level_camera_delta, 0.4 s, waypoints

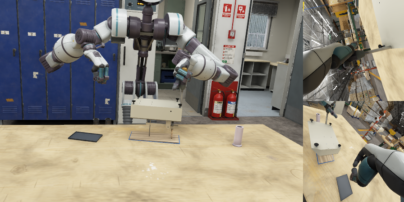R -243 258 1342, 0 100 0, 63 0 -77, 0, tips 24 45 133, 27 71 135, 8 54 93. L 218 209 1278, 61 36 -70, 72 11 68, 0, tips 85 -117 98, 31 -42 84, 7 -44 73. Base. Camera 532, 2 24 97, 100 -6 0

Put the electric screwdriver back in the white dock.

R500500500t500500500i500500500m500500499 L500498500499500500500t499500501i500499495m500496496 B500500500
